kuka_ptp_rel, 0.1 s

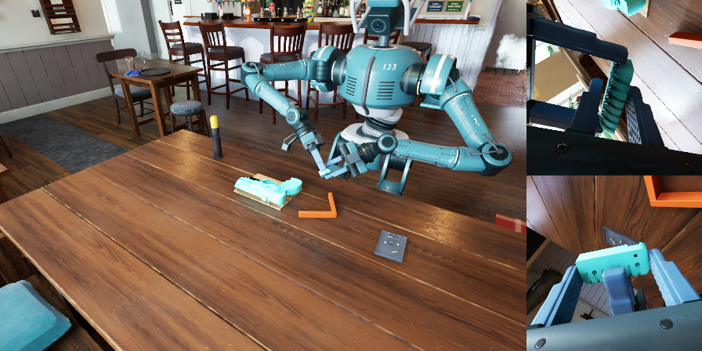R joints 92 42 -110 116 -112 25 145, 446 -8 933, 29 68 -67, -75 -27 -60, 69. L joints 44 43 -71 124 -161 39 92, 445 4 927, 59 -68 -43, 26 66 -70, 26. Torso joints 390. Base. Camera 1279 373 1443, -69 -52 -51, -59 80 -3

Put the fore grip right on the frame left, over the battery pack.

R: PTP_REL {A1 0.38, A2 0.01, A3 -0.40, A4 0.02, A5 0.71, A6 0.02, A7 -1.08}
R: GRIP(59.2)
L: PTP_REL {A1 -0.68, A2 1.42, A3 0.89, A4 1.70, A5 0.54, A6 0.28, A7 -0.30}
